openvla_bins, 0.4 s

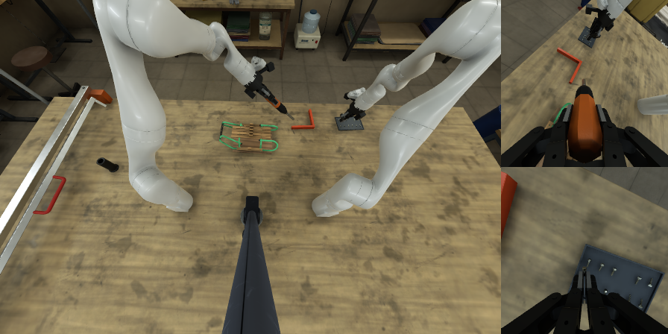R 527 -272 944, -7 23 97, 92 -35 15, 2. L 94 -301 742, 69 33 64, 35 62 -70, 33. Camera 803, 0 -41 -91

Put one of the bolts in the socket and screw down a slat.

75 137 115 161 85 82 0 128 128 128 128 128 128 69
